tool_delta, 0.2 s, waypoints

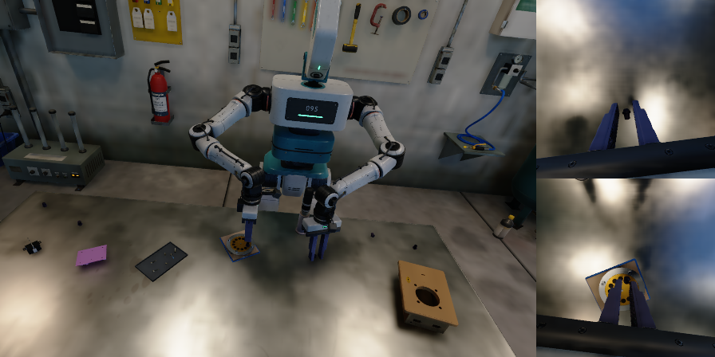R 0 788 787, 0 100 0, -2 0 -100, 15. L 254 837 758, 3 99 -10, -95 0 -30, 27. Base. Camera 855, 5 56 83, 100 -9 0

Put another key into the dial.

R500500500 L500500503500500500500 B500500500
